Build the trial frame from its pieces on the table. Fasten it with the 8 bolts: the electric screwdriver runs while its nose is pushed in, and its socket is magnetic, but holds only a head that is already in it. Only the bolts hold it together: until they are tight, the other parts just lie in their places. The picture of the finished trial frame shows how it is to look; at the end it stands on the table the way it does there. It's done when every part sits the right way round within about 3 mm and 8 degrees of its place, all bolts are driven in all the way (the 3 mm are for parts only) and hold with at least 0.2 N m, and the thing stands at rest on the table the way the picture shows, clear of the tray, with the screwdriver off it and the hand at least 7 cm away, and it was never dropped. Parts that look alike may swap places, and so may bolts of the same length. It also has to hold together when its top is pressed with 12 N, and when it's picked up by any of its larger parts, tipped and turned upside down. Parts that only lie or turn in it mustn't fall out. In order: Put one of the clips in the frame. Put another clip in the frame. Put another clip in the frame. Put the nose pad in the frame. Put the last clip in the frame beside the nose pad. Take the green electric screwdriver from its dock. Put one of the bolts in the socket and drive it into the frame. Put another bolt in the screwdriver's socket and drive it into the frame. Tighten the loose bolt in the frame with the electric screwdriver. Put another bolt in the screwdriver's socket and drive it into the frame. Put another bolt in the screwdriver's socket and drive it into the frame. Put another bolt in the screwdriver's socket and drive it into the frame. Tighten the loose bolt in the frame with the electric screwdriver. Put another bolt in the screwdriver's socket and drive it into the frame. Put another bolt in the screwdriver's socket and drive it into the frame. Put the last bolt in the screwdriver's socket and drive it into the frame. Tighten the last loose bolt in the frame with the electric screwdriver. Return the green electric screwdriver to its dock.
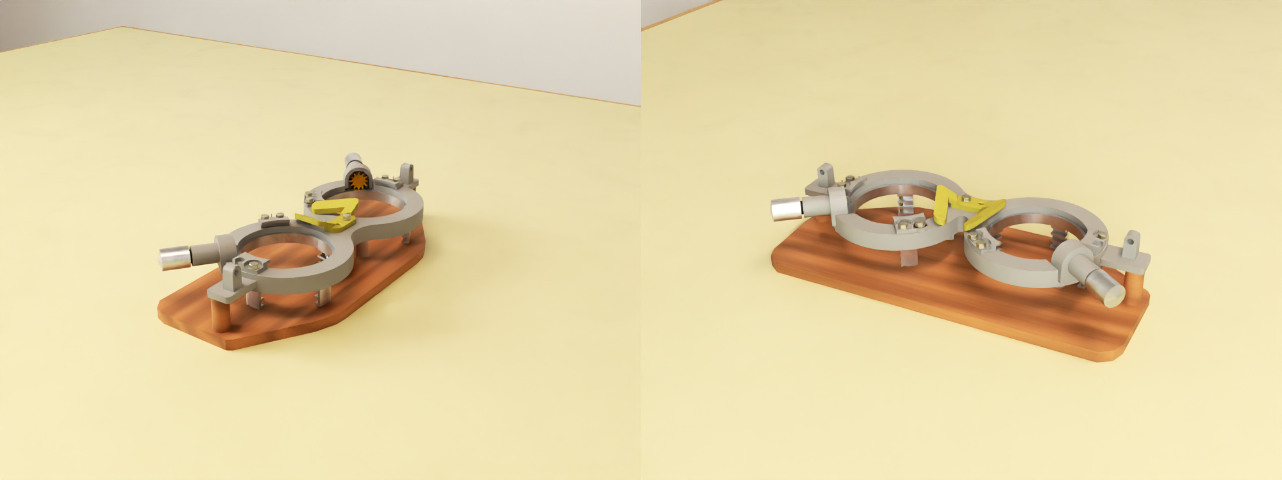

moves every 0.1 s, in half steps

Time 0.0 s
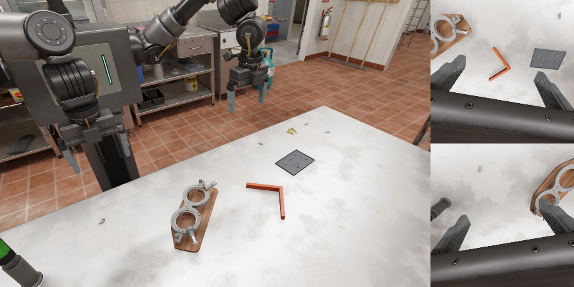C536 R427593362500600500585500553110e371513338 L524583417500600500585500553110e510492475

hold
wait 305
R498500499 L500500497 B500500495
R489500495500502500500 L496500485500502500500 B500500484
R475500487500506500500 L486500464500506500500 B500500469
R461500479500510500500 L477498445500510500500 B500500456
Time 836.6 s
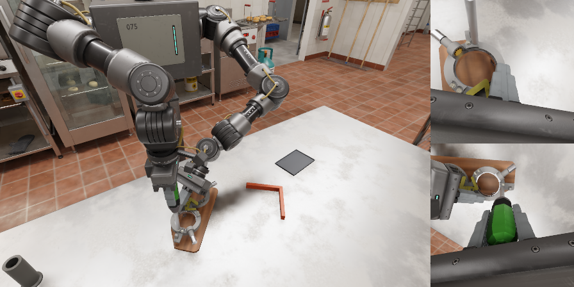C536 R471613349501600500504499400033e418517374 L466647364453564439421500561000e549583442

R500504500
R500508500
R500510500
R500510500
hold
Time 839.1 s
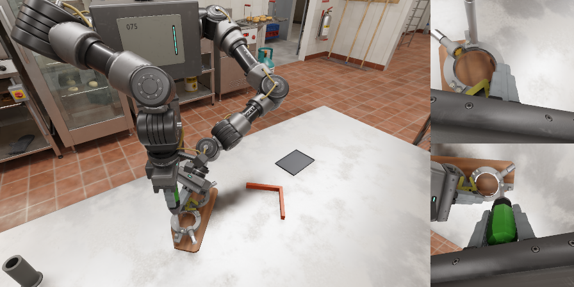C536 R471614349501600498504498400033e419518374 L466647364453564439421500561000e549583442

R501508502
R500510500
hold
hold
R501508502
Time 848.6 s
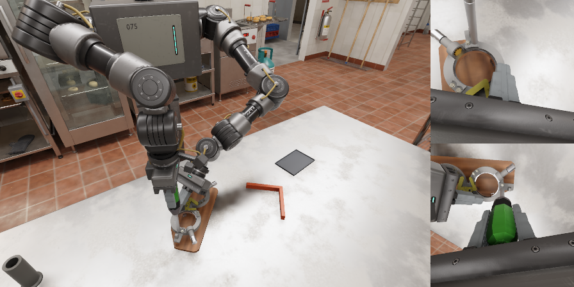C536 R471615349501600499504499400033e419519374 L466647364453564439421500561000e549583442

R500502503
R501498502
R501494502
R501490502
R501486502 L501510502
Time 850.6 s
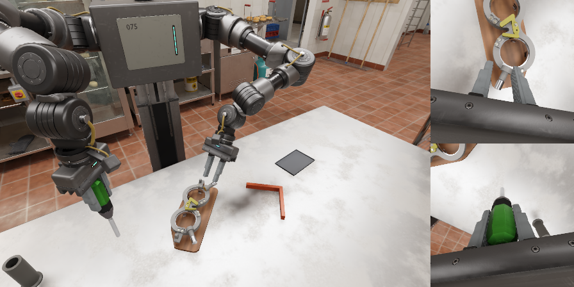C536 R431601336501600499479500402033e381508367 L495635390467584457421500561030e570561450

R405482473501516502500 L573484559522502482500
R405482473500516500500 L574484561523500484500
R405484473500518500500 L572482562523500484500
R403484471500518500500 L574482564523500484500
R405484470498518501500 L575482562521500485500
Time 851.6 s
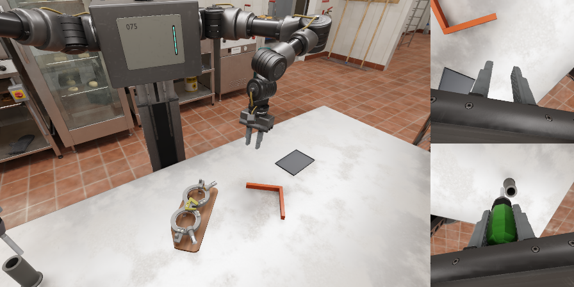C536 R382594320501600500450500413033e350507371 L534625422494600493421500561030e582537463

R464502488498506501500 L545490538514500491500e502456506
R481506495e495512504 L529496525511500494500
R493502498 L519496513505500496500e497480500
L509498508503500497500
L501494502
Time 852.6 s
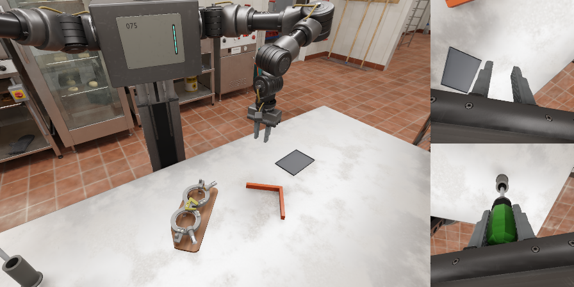C536 R376595318501600499448500415033e348509372 L541624428500600500421500561030e583530464

hold
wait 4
R498500501
R498506501
R500518503
R501532502
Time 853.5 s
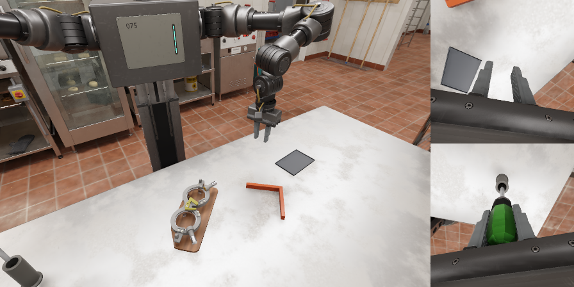C536 R376598319500600499448500415033e348510371 L541624428500600500421500561030e583530464

R501544502
R501554502e498542491
R500558500
R499556498
R499550498e499544493
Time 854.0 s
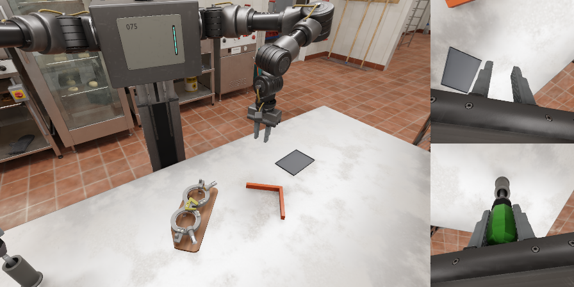C536 R376613318500600500448500415033e348520369 L541624428500600500421500561030e583530464

R500546500
R498536501
R501524502
R501516502
R501512502
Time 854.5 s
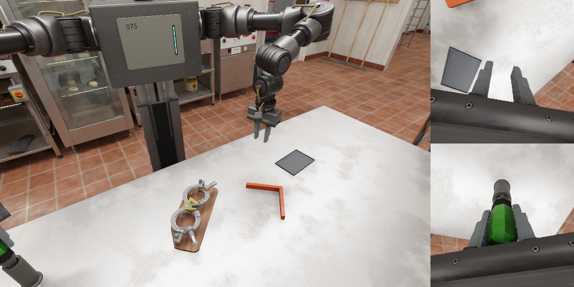C536 R376622318501600499448500415033e348527368 L541624428500600500421500561030e583530464

R501508502
R498504501
R498500501
hold
hold
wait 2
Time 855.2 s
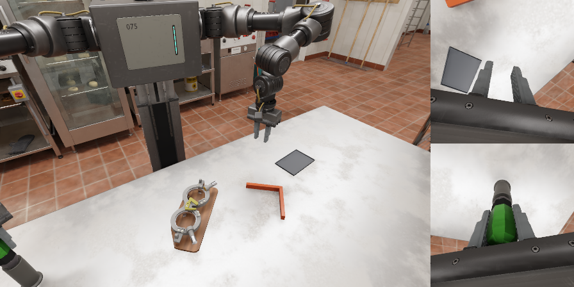C536 R376624318501600499448500415033e348528368 L541624428500600500421500561030e583530464

hold
R500500500500502500529
hold
hold
hold
hold
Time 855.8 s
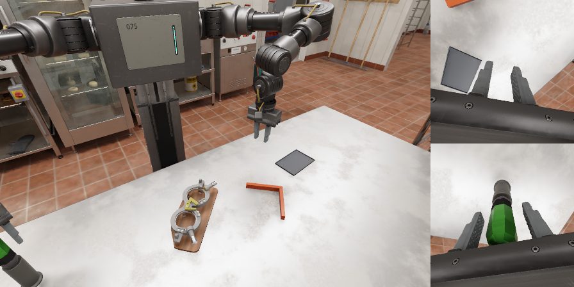C536 R376624318501600499447500415062e348528368 L541624428500600500421500561030e583530464

hold
hold
R500496500
R500490500
R500478500
R500468500
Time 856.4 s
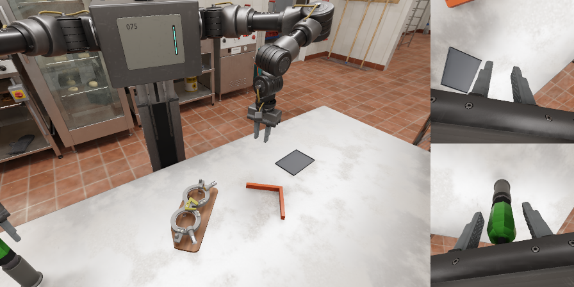C536 R376622318501600499447500415062e348527368 L541624428500600500421500561030e583530464

R500454500
R498446501
R500438500
R502436499
R502436499
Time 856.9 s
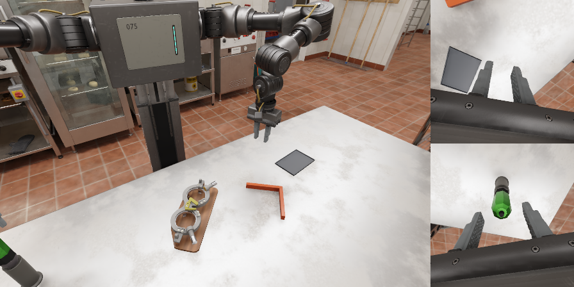C536 R376607318501600499447500415062e347519370 L541624428500600500421500561030e583530464

R498438501
R498450501
R501458502
R501470502
R500482500
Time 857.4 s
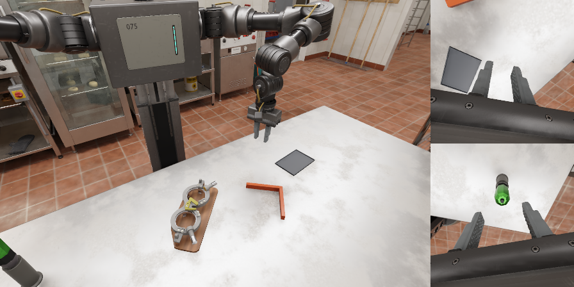C536 R376593318501600499447500415062e347512371 L541624428500600500421500561030e583530464

R500492500
R500496500
hold
hold
hold
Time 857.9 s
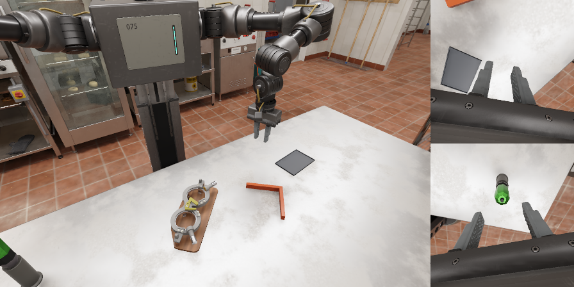C536 R376593318501600499447500415062e347511371 L541624428500600500421500561030e583530464

hold
hold
hold
hold
hold
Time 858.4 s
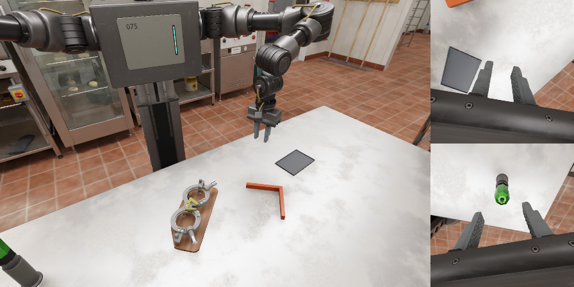C536 R376593318501600499447500415062e347511371 L541624428500600500421500561030e583530464

done
